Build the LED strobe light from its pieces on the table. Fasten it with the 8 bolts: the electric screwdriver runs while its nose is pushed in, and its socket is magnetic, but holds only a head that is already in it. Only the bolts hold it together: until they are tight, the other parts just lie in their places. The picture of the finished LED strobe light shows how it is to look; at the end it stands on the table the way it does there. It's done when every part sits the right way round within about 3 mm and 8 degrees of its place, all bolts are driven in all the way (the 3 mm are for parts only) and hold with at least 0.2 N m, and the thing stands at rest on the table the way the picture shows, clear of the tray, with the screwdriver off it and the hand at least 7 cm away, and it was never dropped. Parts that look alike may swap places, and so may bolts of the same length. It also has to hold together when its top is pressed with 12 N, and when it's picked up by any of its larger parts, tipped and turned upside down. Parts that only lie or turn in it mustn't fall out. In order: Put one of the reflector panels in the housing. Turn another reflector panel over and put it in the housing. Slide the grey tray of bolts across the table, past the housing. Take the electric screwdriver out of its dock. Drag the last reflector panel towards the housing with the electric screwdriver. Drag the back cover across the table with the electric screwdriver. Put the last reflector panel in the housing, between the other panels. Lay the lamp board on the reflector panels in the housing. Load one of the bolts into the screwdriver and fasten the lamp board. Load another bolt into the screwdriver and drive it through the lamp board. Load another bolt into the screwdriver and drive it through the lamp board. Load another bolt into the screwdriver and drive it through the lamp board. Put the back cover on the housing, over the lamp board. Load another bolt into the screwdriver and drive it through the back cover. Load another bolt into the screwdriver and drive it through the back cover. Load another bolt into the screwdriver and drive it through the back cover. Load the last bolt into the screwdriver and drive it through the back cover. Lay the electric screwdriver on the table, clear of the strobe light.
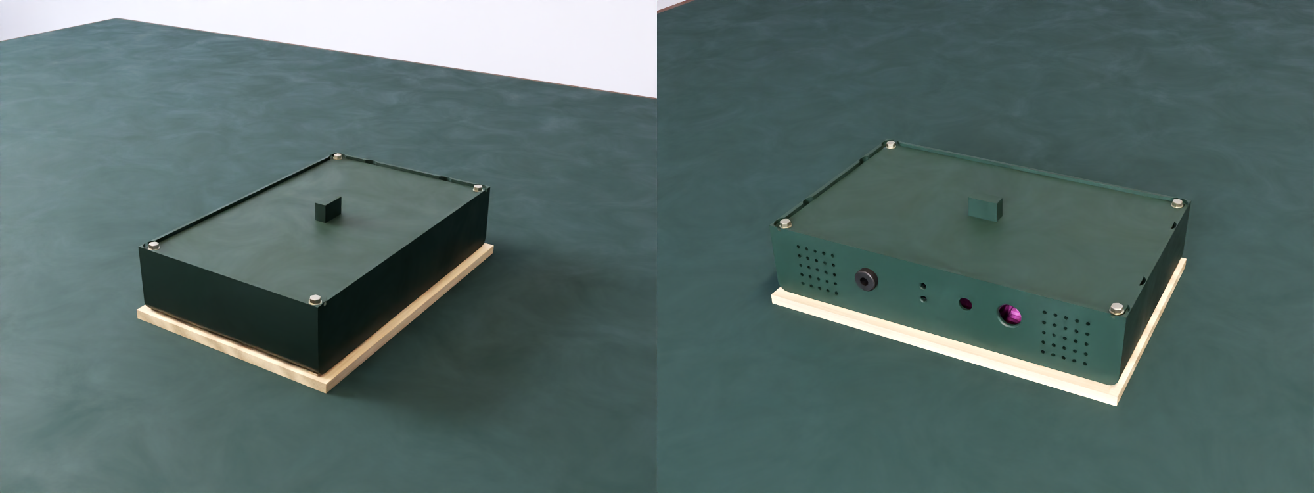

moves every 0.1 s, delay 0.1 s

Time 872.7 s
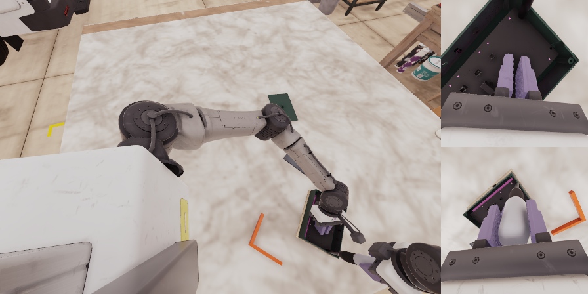C566 R601623218512598482418499443034e569556153 L598666236506578438401499490008e542608321

hold
hold
hold
hold
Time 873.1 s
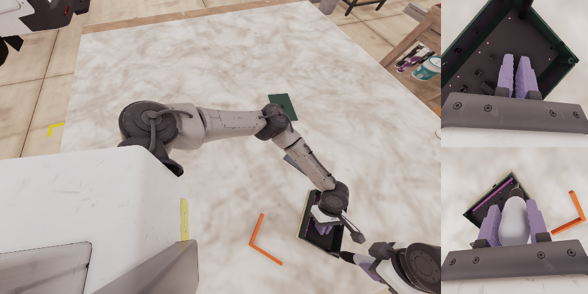C566 R601623218512598482418499443034e569556153 L598666236506578438401499490009e542608321

hold
hold
hold
hold
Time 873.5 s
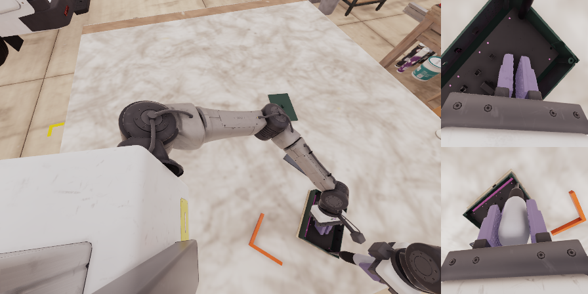C566 R601623218512598482418499443034e569556153 L598666236506578438401499490009e542608321

hold
hold
hold
hold
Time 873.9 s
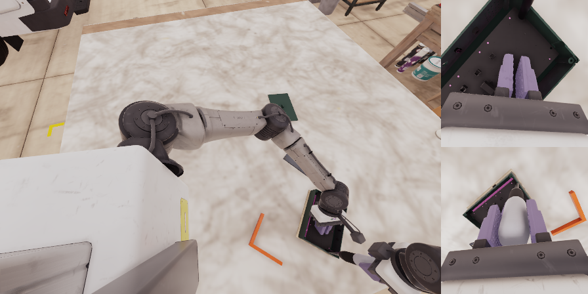C566 R601623218512598482418499443034e569556153 L598666236506578438401499490009e542608321

hold
hold
hold
hold
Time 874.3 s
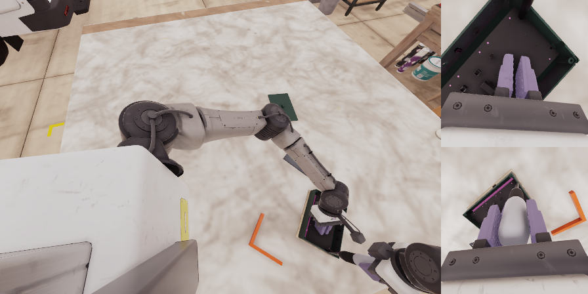C566 R601623218512598482418499443034e569556153 L598666236506578438401500490009e542608321

hold
hold
hold
hold
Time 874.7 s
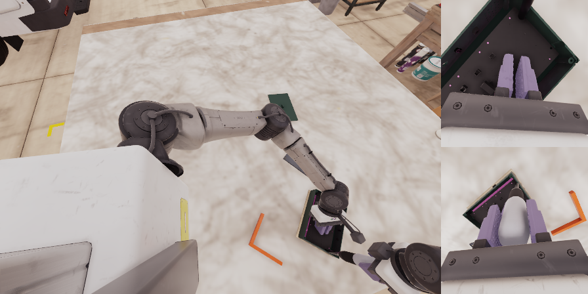C566 R601623218512598482418499443034e569556153 L598666236506578438401500490009e542608321

hold
hold
hold
hold
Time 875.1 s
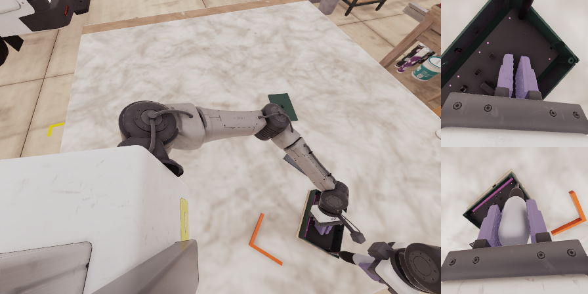C566 R601623218512598482418499443034e569556153 L598666236506578438401500490009e542608321

hold
hold
hold
hold
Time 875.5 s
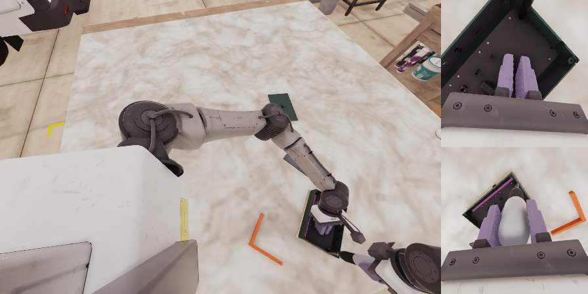C566 R601623217512598482418499443034e569556153 L598666236506578438401500490009e542608321

hold
hold
hold
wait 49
R500503500
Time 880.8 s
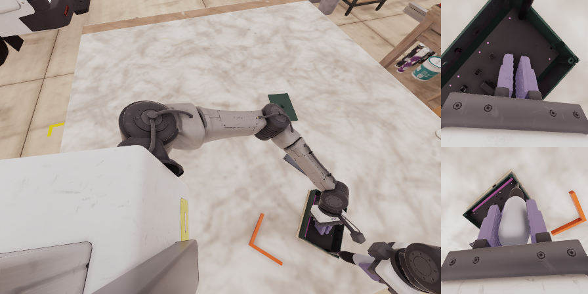C566 R601623218512598482418499443034e569556153 L598666236506578438401500490009e542608321

R500501500
R499498500
R499496500
R499494500
